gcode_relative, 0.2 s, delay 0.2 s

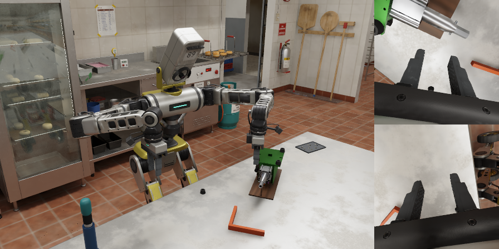R 401 -304 214, 0 0 -100, -100 -2 0, 40. L 497 128 169, 0 0 -100, 71 -70 0, 36. Base. Camera 1355 -812 798, -77 53 -35, 57 82 -1

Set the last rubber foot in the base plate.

T1 G91 G1 X3.8 Y-36.3 Z9.6 A0.0 B0.0 C6.1 S56.1
T2 G91 G1 X-22.1 Y-29.5 Z-11.5 A0.0 B0.0 C6.6 S39.9
